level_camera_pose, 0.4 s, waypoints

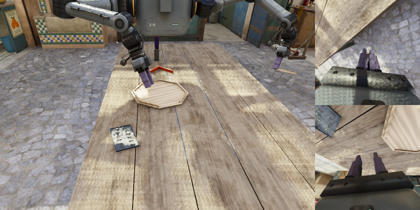R -36 430 857, 37 88 -30, 25 21 94, 36. L 758 499 1239, -27 90 -34, 61 43 66, 9. Base. Camera 595, 0 54 84, 100 -1 0
R491608464537588470525521594036 L689625560473590466561543566009 B500500500

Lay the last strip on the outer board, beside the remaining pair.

R503603464554582482485530594036 L664619533453573451560567543000
